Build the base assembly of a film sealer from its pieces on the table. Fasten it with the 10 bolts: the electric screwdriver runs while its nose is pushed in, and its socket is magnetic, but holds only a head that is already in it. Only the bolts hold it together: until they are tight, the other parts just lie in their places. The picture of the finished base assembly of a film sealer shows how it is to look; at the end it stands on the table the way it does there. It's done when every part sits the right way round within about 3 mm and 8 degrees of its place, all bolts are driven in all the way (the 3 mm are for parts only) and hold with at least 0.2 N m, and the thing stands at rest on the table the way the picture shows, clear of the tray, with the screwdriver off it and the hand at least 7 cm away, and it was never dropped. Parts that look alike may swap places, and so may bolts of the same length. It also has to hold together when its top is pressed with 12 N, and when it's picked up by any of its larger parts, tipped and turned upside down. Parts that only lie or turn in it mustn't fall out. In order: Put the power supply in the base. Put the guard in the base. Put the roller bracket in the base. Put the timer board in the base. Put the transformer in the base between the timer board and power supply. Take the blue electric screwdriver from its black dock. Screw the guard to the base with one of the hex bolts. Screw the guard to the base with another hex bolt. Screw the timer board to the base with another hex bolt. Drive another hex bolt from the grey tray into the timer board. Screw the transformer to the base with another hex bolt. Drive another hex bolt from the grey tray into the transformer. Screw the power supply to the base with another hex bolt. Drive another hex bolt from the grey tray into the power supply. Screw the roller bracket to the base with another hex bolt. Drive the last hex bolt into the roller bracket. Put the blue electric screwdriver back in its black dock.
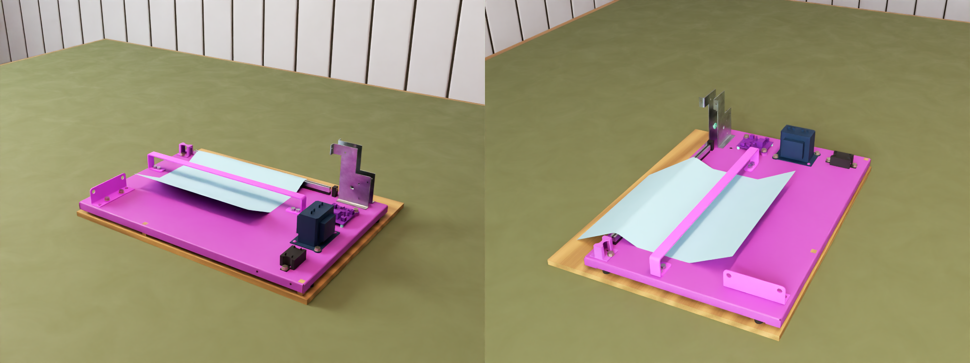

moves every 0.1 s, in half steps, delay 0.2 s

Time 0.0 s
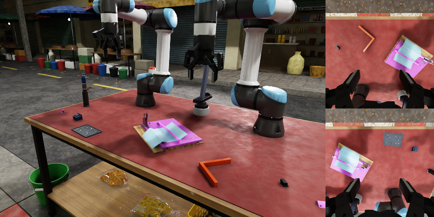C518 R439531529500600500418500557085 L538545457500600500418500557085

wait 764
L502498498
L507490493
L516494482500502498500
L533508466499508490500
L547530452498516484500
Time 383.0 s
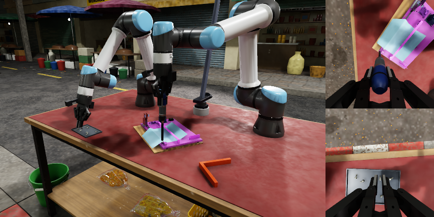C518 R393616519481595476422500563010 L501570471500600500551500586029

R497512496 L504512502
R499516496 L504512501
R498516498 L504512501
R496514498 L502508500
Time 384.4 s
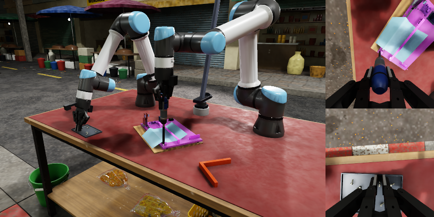C518 R391620518481595476422500563010 L503574472500600500551500586029

hold
hold
hold
hold
hold
hold
L498500500
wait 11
R500502502500500500495 L500500500
R500502502500500500495 L500502502
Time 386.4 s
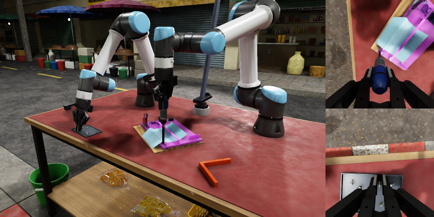C518 R391620518481595476422500563010 L502574472500600500551500586029

R500498500 L500504502
L500502502
R500504500
hold
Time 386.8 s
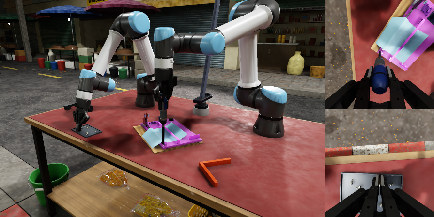C518 R391620518481595476422500563002 L502575472500600500551500586029

hold
hold
hold
hold
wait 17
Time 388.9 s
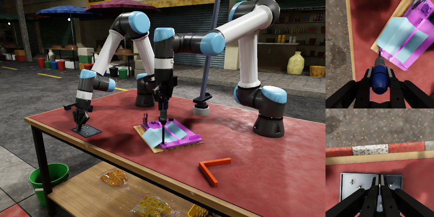C518 R391620518480595476422500563002 L502575472500600500551500586029

L500500498
hold
hold
hold
hold
hold
L500498500
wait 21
R500502500
R502496500 L500502500
R504486501500500498500 L500506502
R508466501503500494500 L500510502
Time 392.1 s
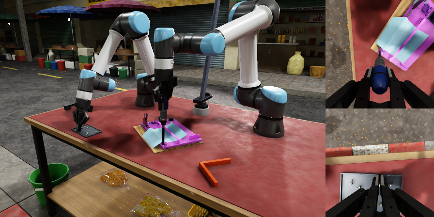C518 R391620518481595476422500563002 L502575472500600500551500586029

R518452504508502485500 L498510500
R540442505516504470500
R558442503524504455500 L500508500
R577448500529506447500
